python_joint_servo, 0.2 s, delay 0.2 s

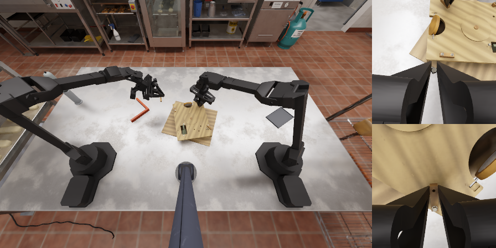R joints 50 34 73 0 72 -89, 388 -86 813, 1 1 -100, 66 75 1, 9. L joints 34 8 106 42 45 -72, 387 132 898, 9 -64 -77, -99 -15 2, 6. Head 0 60. Camera -93 0 1412, 50 0 -87, 0 -100 0
right.servo_j([0.864, 0.587, 1.280, -0.001, 1.263, -1.550])
right.gripper.move(0.009)
left.servo_j([0.593, 0.135, 1.857, 0.739, 0.791, -1.255])
left.gripper.move(0.006)
head.move(0.001, 1.046)

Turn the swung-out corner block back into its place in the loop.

right.servo_j([0.865, 0.582, 1.290, -0.001, 1.262, -1.666])
right.gripper.move(0.000)
left.gripper.move(0.000)
